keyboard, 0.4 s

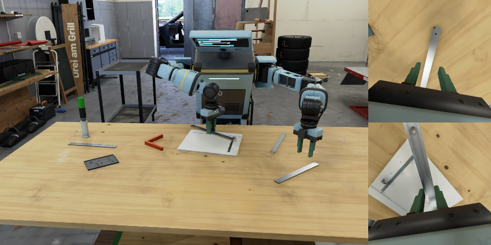R 127 571 1401, 0 100 0, -72 0 -70, 24. L 520 588 1177, 0 100 0, 54 0 -84, 44. Base. Camera 681, -1 35 94, 100 2 0

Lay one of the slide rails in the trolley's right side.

R> d2 f1 w28 q25 x14 L> x1
